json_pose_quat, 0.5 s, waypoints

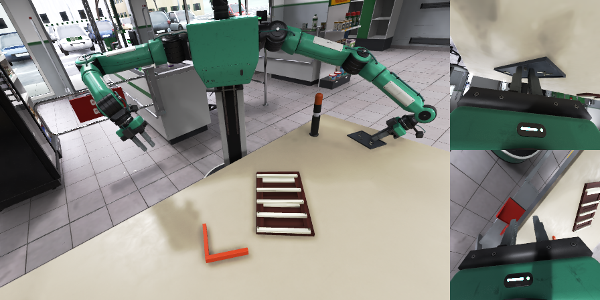R 483 -356 190, 0 41 -91, 0 91 41, 33. L 326 703 19, -37 -61 -70, 86 -51 -1, 13. Base. Camera 1260 6 643, -84 -5 -55, 1 99 -11
{"right": {"position": [0.483, -0.356, 0.190], "rotation": [0.001, 0.002, 0.978, 0.210], "gripper": 0.033}, "left": {"position": [0.326, 0.703, 0.019], "rotation": [0.186, 0.801, 0.459, -0.337], "gripper": 0.013}, "base": [0.000, 0.000, 0.000]}

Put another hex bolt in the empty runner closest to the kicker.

{"right": {"rotation": [0.002, 0.002, 0.977, 0.211]}, "left": {"position": [0.326, 0.703, 0.018], "rotation": [0.187, 0.800, 0.458, -0.338], "gripper": 0.005}}
